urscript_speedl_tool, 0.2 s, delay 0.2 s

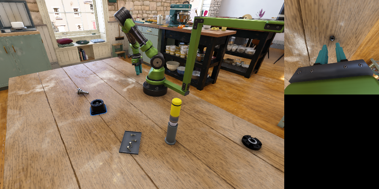R -20 463 1105, 15 98 -8, 52 -1 86, 28. Camera 494, 1 52 85, 100 -1 0

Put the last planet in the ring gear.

speedl(in_tool([0.010, 0.005, 0.020, 0.01, 0.00, 0.04]), a=5)
rq_move(179)
